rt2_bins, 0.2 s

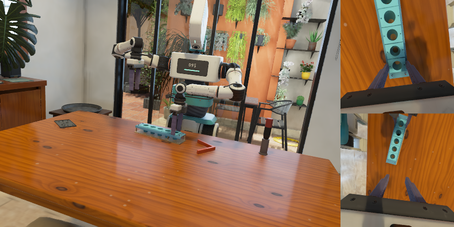R 401 -270 278, 1 1 -100, 100 0 1, 58. L 384 11 57, 0 -2 -100, -99 13 0, 60. Base. Camera 1725 430 500, -92 -32 -23, -35 93 10

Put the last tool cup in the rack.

0 128 128 128 128 128 128 139 128 128 127 128 128 128 146 128 128 128
